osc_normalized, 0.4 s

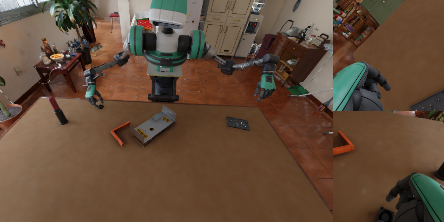R 333 -452 797, 12 43 -89, 97 -26 1, 23, tips 16 21 124, 15 73 125, 7 44 73, -10 41 65, -21 39 59. L 442 545 1002, 0 0 -100, -99 17 0, 23, tips 15 -20 125, 15 -73 125, 7 -44 75, -9 -40 66, -21 -39 60. Base. Camera 1156 -37 1515, -74 5 -68, 1 100 7

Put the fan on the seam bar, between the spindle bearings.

[-0.008, -0.012, 0.012, -0.395, 0.119, 0.021, 0.47, -0.006, -0.029, 0.000, -0.006, 0.027, 0.000, -0.006, 0.000, 0.011, 0.000, -0.006, 0.011, 0.003, 0.000, 0.010, 0.000, 0.000, 0.000, 0.000, 0.000, 0.000, 0.51, 0.000, 0.000, 0.000, 0.000, 0.000, 0.000, 0.000, 0.000, 0.000, 0.000, 0.000, 0.000, 0.000, 0.000, 0.000, 0.000, 0.000, 0.000]
